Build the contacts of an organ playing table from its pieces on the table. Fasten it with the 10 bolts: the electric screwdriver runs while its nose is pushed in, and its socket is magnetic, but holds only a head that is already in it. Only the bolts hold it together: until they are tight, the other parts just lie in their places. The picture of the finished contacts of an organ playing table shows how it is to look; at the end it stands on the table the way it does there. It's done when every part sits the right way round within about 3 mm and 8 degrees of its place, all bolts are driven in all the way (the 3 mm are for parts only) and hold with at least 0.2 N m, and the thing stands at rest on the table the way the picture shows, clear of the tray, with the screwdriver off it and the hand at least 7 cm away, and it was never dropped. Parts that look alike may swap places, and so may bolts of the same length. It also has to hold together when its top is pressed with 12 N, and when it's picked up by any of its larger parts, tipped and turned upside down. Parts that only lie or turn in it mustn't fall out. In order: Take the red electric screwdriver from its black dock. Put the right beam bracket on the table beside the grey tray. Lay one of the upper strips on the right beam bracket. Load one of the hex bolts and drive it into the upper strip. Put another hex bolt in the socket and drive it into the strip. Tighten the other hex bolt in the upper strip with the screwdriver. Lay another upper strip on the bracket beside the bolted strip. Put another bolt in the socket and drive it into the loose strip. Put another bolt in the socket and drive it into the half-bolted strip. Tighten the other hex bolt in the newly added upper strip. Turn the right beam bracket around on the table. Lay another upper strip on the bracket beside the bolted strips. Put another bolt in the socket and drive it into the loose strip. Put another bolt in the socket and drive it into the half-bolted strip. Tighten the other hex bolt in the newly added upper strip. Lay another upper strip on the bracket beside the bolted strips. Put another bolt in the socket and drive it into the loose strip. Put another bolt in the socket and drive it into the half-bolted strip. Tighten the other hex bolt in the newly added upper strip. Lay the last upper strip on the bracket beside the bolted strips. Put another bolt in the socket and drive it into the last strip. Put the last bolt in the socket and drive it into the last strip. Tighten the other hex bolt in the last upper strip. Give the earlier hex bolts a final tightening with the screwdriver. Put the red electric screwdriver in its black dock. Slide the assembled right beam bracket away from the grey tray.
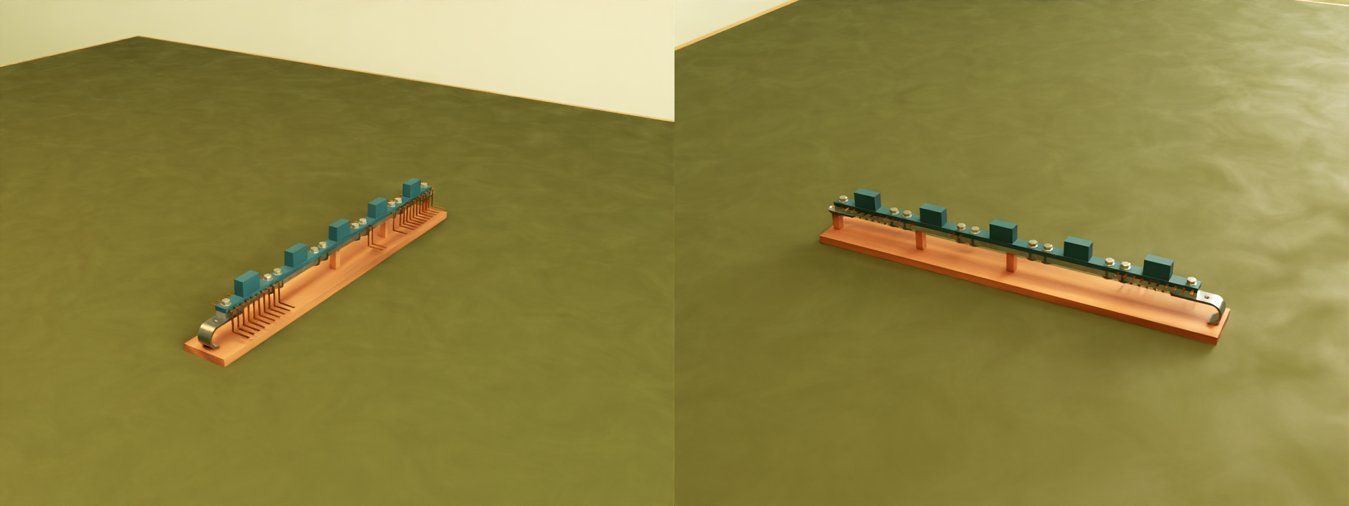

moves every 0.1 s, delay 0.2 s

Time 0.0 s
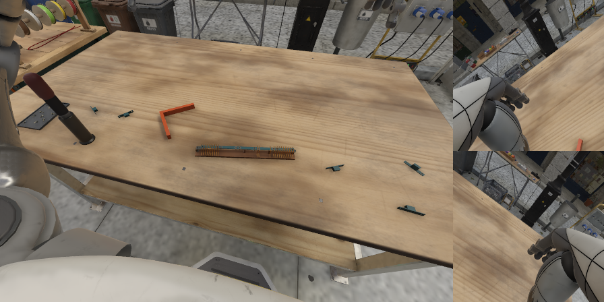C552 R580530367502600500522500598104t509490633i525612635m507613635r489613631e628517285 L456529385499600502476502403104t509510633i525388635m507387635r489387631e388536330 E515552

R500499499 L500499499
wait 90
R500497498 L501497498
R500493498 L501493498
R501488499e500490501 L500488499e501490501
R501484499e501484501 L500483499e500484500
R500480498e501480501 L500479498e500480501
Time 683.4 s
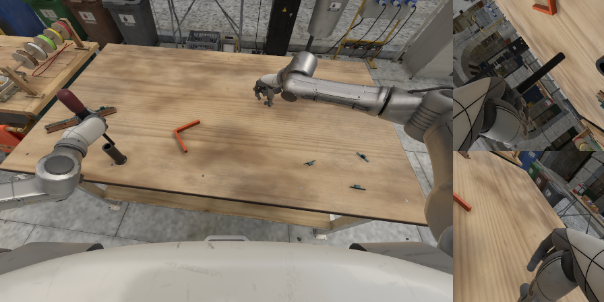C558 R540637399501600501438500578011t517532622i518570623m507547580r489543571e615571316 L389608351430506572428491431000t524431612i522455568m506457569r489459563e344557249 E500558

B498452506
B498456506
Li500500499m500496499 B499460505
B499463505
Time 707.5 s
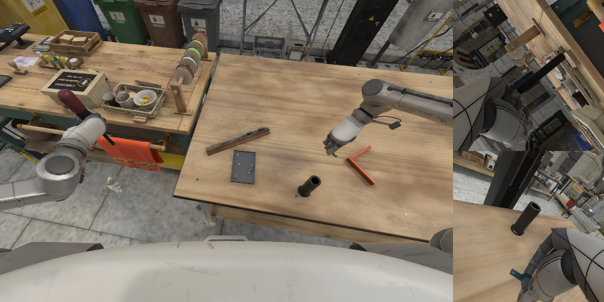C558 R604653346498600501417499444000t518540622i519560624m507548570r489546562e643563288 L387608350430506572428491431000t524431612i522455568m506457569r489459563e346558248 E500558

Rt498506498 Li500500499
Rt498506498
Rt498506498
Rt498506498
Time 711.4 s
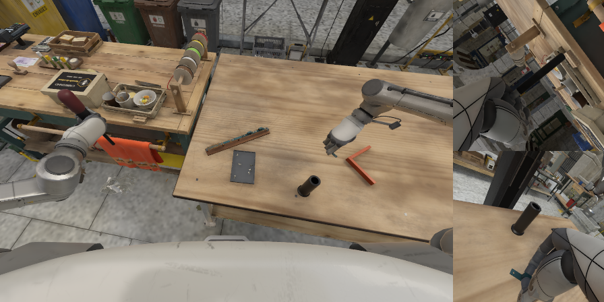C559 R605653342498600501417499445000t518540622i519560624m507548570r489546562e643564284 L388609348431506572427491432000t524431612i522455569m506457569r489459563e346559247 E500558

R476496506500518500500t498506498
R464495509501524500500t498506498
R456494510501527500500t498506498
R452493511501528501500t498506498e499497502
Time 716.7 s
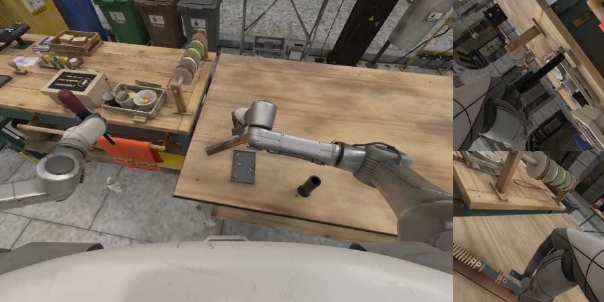C558 R513652369501600502460499591000t518540622i519560624m507548570r489546562e602606305 L387608350430507571428491431000t524431612i522455568m507457569r490459563e346558248 E500558

Rt498506498
Rt498506498
Rt498506498 Lr499499499
Rt498506498
Rt498506498 Li499501500
Rt498506498
Rt498506498
Rt498506498
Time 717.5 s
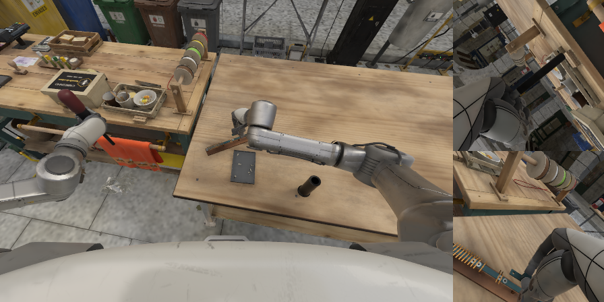C558 R513652369501600502460499591000t518540622i519560624m507548570r489546562e602606305 L387608350430507571428491431000t524431612i522455569m506457569r489459563e346558248 E500558

Rt498506498
Rt498506498
R501500500t498506498
R501502500t498506498
R501505499t498506498 Li500500499
R501509499t498506498
R501511500500501499500t498506498 Lr500499498
R501511500t498506498
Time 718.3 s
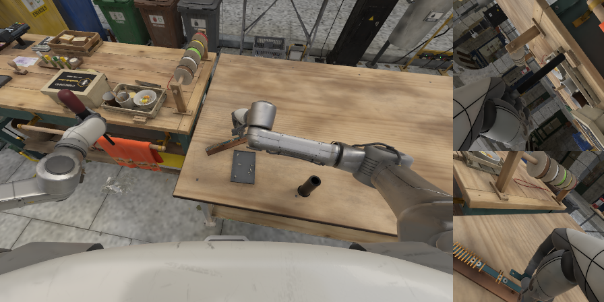C558 R513653369501600501460499591000t518540622i519560624m507548570r489546562e602607304 L387608350430507571428491431000t524431612i522455569m506457569r489459563e346558248 E500558

R500509500t498506498
R500507499500500501500t498506498 Li501501499
R501505499t498506498
R502502499t498506498
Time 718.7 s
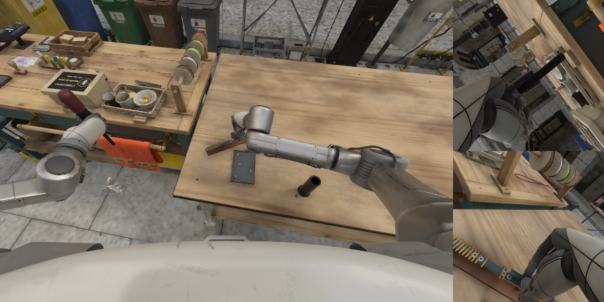C558 R513658370502600501460500592000t518540622i519560624m507548570r489546562e600609303 L387608350430507571428491431000t524431612i522455568m506457569r489459563e346558248 E500558

R501500499t498506498
R501500499t498506498
Rt498506498 Li499501499
Rt498506498
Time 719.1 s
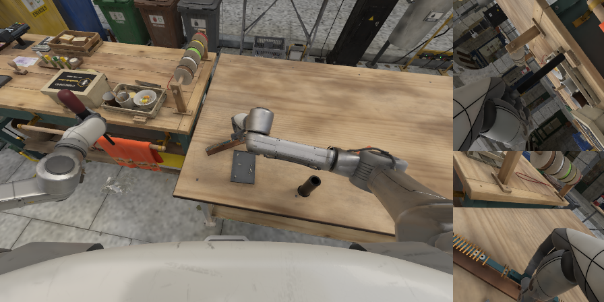C558 R513660370501600501460500592000t518540622i519560624m507548570r489546562e600609303 L387608350430507572428491431000t524431612i523455568m506457569r489459563e346558248 E500558

Rt498506498
Rt498506498
Rt498506498
Rt498506498
Rt498506498 Li500500499
Rt498506498
Rt498506498
Rt498506498
Rt498506498
Rt498506498
Rt498506498
Rt498506498
Rt498506498
Rt498506498
Rt498506498
Rt498506498
Rt498506498
Rt498506498
Rt498506498
Rt498506498
Rt498506498 Li499501500
Rt498506498
Rt498506498
Rt498506498
Rt498506498
Rt498506498 Li500501499
Rt498506498
Rt498506498
Rt498506498 Lm501497498r500498498
Rt498506498 Li500500499
Rt498506498
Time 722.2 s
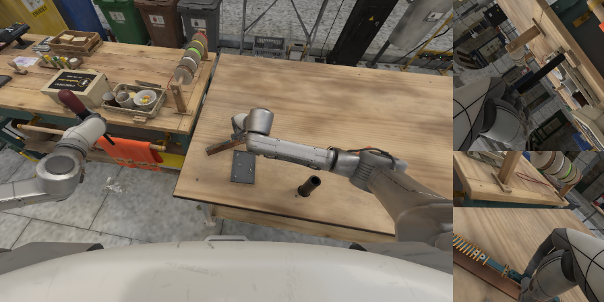C558 R513660370501600501460500592000t518540622i519560624m507548570r489546562e600610303 L387608350430507571428491431000t524431612i522455569m506457569r489459563e346558248 E500558

Rt498506498
Rt498506498
Rt498506498 Lm499496499
Rt498506498
Rt498506498
Rt498506498
Rt498506498 Lr500499498
R501500499t498506498
R501501499500501500500t498506498
R501502499t498506498 Li501501500
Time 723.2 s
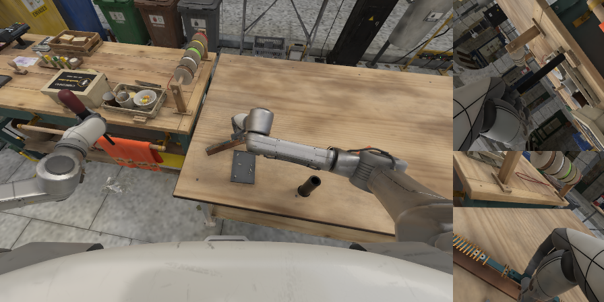C558 R513660370501600501460500592000t518540622i519560624m507548570r489546562e600610303 L387608350430507571428491431000t524431612i522455568m506457569r489459563e346558248 E500558

R501502499500501500500t498506498
R501502498t498506498
Rt498506498 Lm500496499
R501501499t498506498
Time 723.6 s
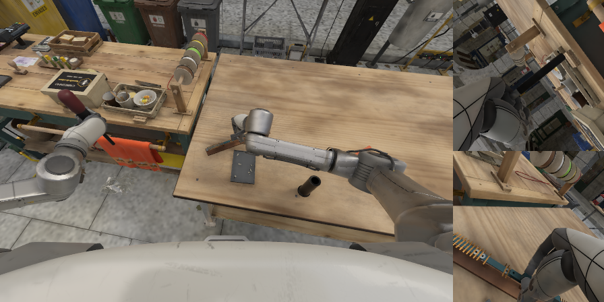C558 R513661370501600501461500592000t518540622i519560624m507548570r489546562e600610302 L387608350430507571428491431000t524431612i523455569m506457569r490459563e346558248 E500558

R501501499t498506498 Li499500499
Rt498506498
Rt498506498
Rt498506498 Lr499499499
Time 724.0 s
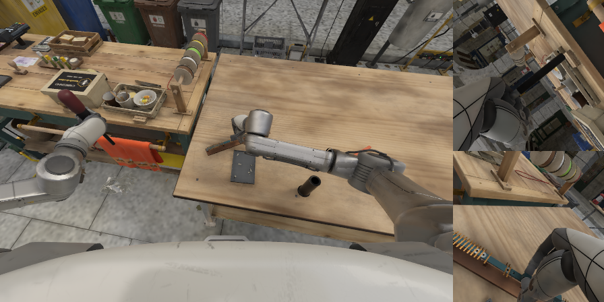C558 R513662370501600501462500592000t518540622i519559624m507548570r489546562e600611302 L387608350430507571428491431000t524431612i523455569m506457569r490459563e346558248 E500558

R502500500t498506498i501494497
Rt498506498
Rt498506498
Rt498506498
Rt498506498
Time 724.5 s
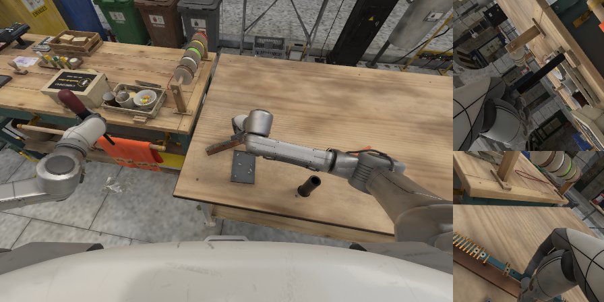C558 R513662370501600501462500592000t518540622i519559624m507548570r489546562e600611302 L387608350430507571428491431000t524431612i522455568m506457569r489459563e346558248 E500558

Rt498506498
Rt498506498 Lr500499498
Rt498506498
Rt498506498 Lr501499498
Rt498506498
Rt498506498
Rt498506498
Rt498506498
Rt498506498
Rt498506498
Rt498506498
Rt498506498 Lr499498499
Rt498506498 Li499501500
Rt498506498
Rt498506498
Rt498506498 Li500501499m500496499r500499498
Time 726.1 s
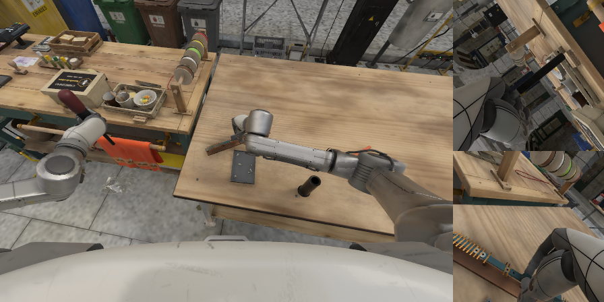C558 R513662370501600501462500592000t518540622i519559624m507548570r489546562e600611302 L387608350430507571428491431000t524431612i522455568m506457569r489459563e346558248 E500558

Rt498506498
Rt498506498
Rt498506498
Rt498506498
Rt498506498
Rt498506498
Rt498506498 Li500500499
Rt498506498 Lr500499498
Rt498506498
Rt498506498
Rt498506498
Rt498506498
Rt498506498
Rt498506498
Rt498506498
Rt498506498
Rt498506498
Rt498506498
Rt498506498 Lm499497499
Rt498506498
Rt498506498
Rt499504499i501496498
Rt499501500i500499500
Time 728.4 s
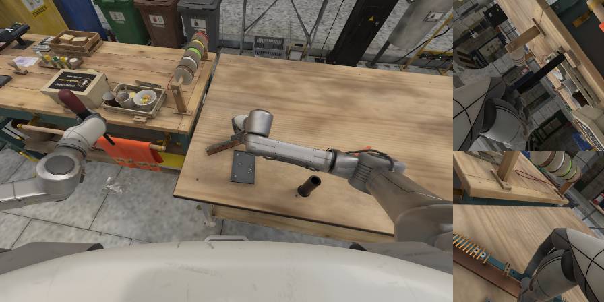C558 R513662370501600501462500592000t518540622i519559624m507548570r489546562e600611302 L387608350430507571428491431000t524431612i522455568m505457569r489459563e346558248 E500558

Rt500499500i500501500 Lm500496499
hold
Rt500499500i500501500
Rt500499500i500501500 Lm501497499
Rt500498500i500502500
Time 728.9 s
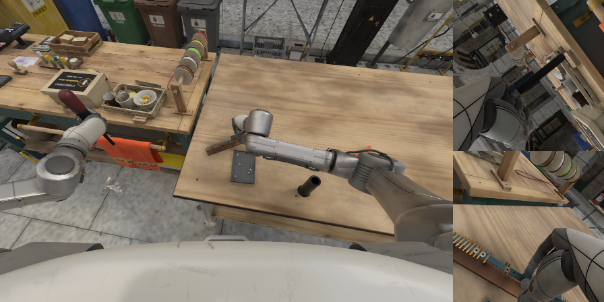C558 R513662370501600501462500592000t518539622i519561624m507548570r489546562e600611302 L387608350430507571428491431000t524431612i522455568m505457569r489459563e346558248 E500558

Rt499495500i499506500m500500502r500499501
Rm500499506r500498505
Rt499498500m500500506r500498507 Li501501499
Rm500500506r500499506
Rm500499504r500500504 Lm500496499
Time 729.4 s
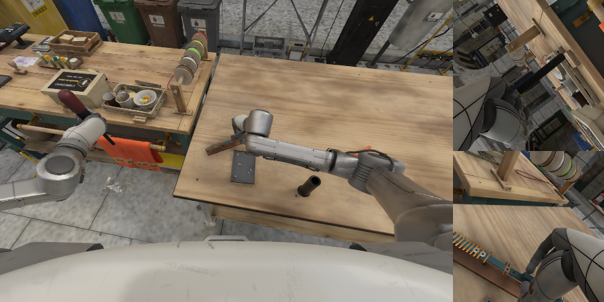C558 R513662370501600501462500592007t517534623i518566624m507547574r489544565e600611302 L387608350430507572428491431000t524431612i522455568m506457569r489459563e346558248 E500558

R501498499m500499504r500500503 Lr500499498
R501497499m499500502
R501494499m499501502 Li499501499m499496499
R501491499
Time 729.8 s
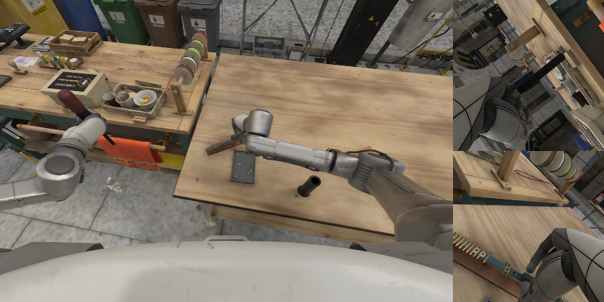C558 R513662370501600501462500592006t517534623i518567624m507546579r489543571e600611302 L387608350430507571428491431000t524431612i523455568m506457569r489459563e346558248 E500558

R500488499m500500501
R500488499
R501489499
Re501494505
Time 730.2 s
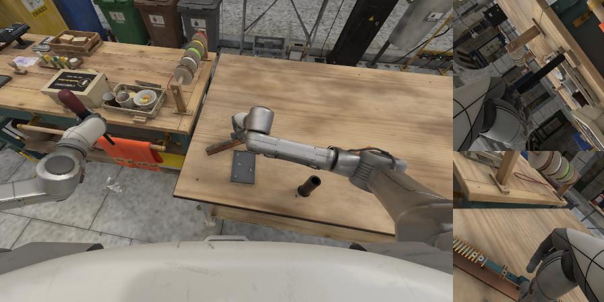C558 R513658370501600501462500592007t517534623i518568624m506547580r489543571e600609303 L387608350430507571428491431000t524431612i522455568m506457569r489460563e346558248 E500558

hold
Lm500496499
hold
Li499500500
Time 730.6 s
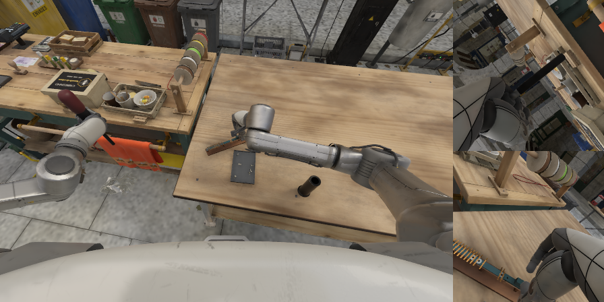C558 R513656370501600501462500592007t517534623i518568624m507547580r489543571e601608304 L387608350430507572428491431000t524431612i522455568m506457569r489460563e346558248 E500558

Lr500499499
hold
Li500500499
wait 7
Li500501499
Lm501496499
hold
hold
Lm500496499
hold
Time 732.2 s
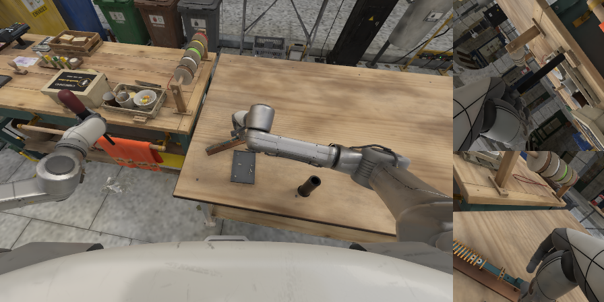C558 R513656370501600501462500592007t517534623i518568624m507547580r489543571e601608304 L387608350430507571428491431000t524431612i522455568m506457569r489459563e346558248 E500558

hold
Lm499496499
hold
hold
hold
Lr499498498
hold
hold
Lr500499498
hold
hold
hold
hold
hold
Li500500499
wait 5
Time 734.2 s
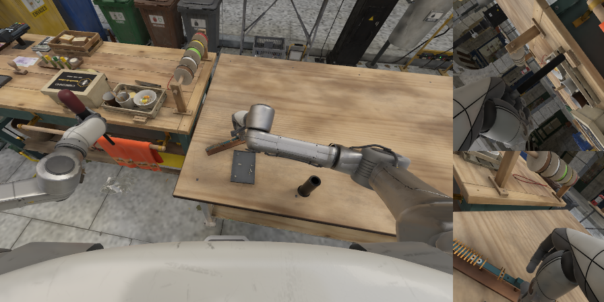C558 R513656370501600501462500592007t517534623i518568624m507547580r489543571e601608304 L387608350430507571428491431000t524431612i522455568m506457569r489459563e346558248 E500558

hold
Lm501496498
hold
hold
hold
Lr500499498
Lm499496499
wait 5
Li500501500
Lr500499499
hold
hold
hold
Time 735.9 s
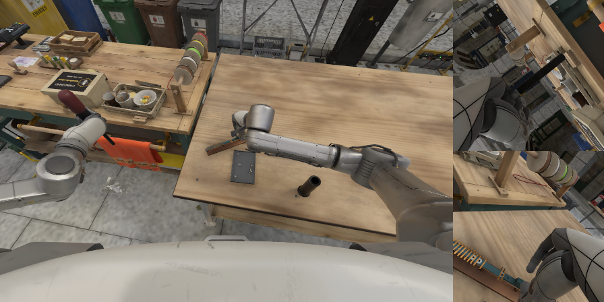C558 R513656370501600501462500592007t517534623i518568624m507547580r489543571e601608304 L387608350430507571428491431000t524431612i522455569m506457569r489459563e346558248 E500558

hold
hold
hold
hold
Li499500499
hold
hold
hold
hold
hold
Li500501499
hold
hold
hold
hold
Li500500499
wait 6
Lm501496499
hold
hold
Lr500498498
R501498498500498500500t500503500i500496500 L502496499
R501498497500493500500t500504499i500496498m500500499r500500499 L505492499m499497499
R502499495500486500500t501506498i501494497m500500497r500500497 L511488498
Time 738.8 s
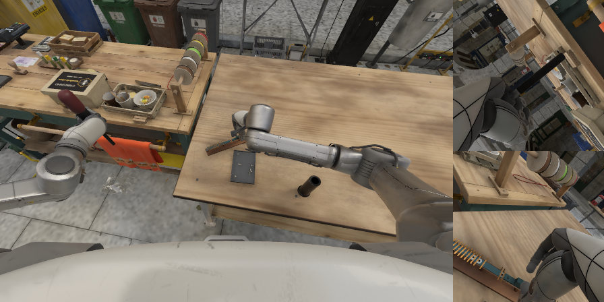C558 R513656370501600501461500592007t517534623i518568624m507547580r489543571e601608304 L387608350430507571428491431000t524431612i522455568m507457569r489459563e346558248 E500558

R504499492500477500500t500501500i500499500m500501500r500500501 L520485498
R505498489500470501500i500500501r500500501 L528486498499501498500
R506498487500466501500 L534491499498502495500i500501499r500499498
R506498484500465501500m500500501 L536498500497503492500
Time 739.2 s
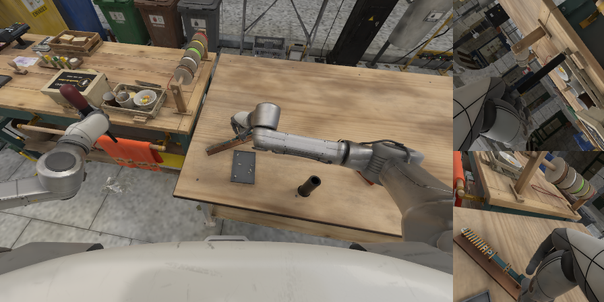C558 R513656367502600501438500579000t518539622i519564623m507547579r489543570e606603305 L393604350431507572428491431000t524431612i522455568m506457569r490459563e347559249 E500558

R506498483499464501500 L535505502496505488500
R506498481499464500500 L533510503495507485500e506516512
R507497478499464500500 L532513504494507484500
R508498474499466501500 L531515505493508483500
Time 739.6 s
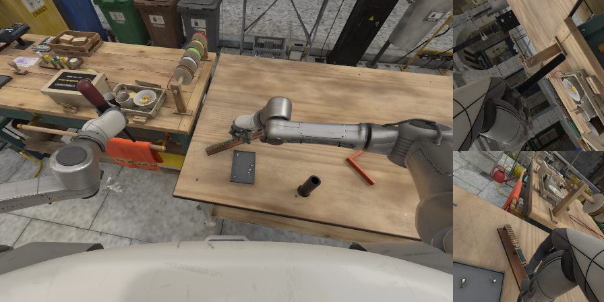C559 R517656357501600503407500538002t517537622i519564624m507547580r489543571e615589306 L410606349437520575423499436000t524431612i522455568m506457569r490459563e349570253 E500558

R511499467499471501500e502468510 L530516506492508483500
R513502460499479500500 L529518506491508483500
R513505456498487500500 L529519505491508483500r499499498
R512508460498494500500 L528520505491508484500m500496499
